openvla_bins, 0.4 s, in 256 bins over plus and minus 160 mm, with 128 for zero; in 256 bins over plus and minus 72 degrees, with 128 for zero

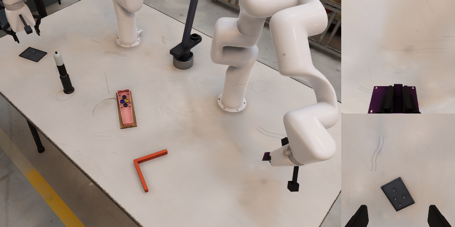R -659 -358 1432, 0 65 76, -80 46 -39, 89. L 363 158 1058, -10 28 96, -99 2 -11, 15. Camera 1001, 1 -65 -76

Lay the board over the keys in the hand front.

105 124 169 128 100 95 254 59 117 121 110 130 133 27
